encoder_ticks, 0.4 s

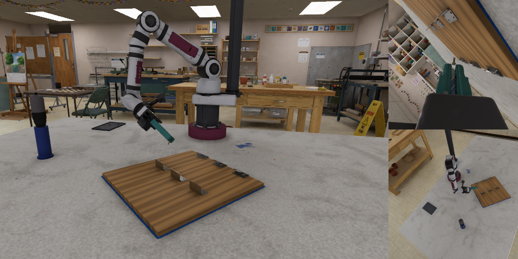R joints 51 53 119 48 83 -57, 338 -69 80, 53 76 -38, -76 23 -61, 5. Camera 1015 151 295, -95 -20 -26, -21 98 2
2623,2654,3400,2592,2991,1398,5

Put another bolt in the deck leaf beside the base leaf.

2478,2714,3471,2731,3014,1586,7
